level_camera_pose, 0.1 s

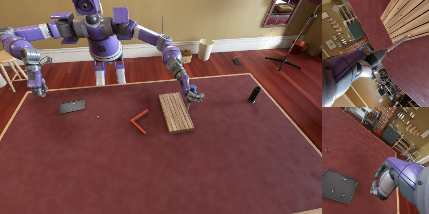R -653 649 696, 0 100 -1, 16 -1 -99, 2, tips 18 34 106, 19 60 108, 7 44 74, -10 40 66. L 224 599 648, 92 28 -26, 33 -25 91, 0, tips 18 -66 115, 21 -75 125, 5 -43 121, -13 -61 121. Base. Camera 789, 1 73 68, 100 -2 0
R337662424500600499516499401002t500500500i500500500m500500500r500500500 L556650412592528474533475591000t500500500i500500500m500500500r500500500 B500500500

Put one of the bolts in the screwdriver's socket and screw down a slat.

L556650412592528474534475591000t503472477i500509499m501506497
